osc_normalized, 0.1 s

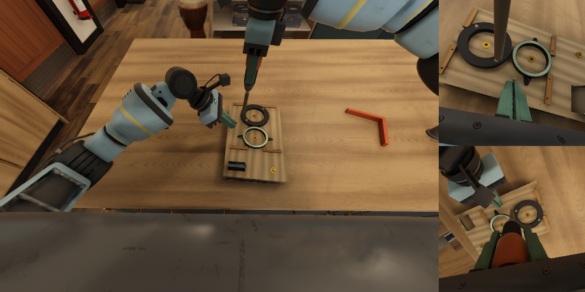R 562 -77 233, 0 2 -100, 97 -26 0, 37. L 533 -37 67, -2 -67 -74, -100 1 1, 2. Base. Camera 202 0 473, 51 1 -86, 1 -100 0

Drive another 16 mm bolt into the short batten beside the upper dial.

[-0.023, 0.078, 0.086, 0.000, 0.000, 0.000, 0.99, 0.012, 0.029, 0.040, -0.130, 0.030, -0.066, 1.00, 0.000, 0.000, 0.000]
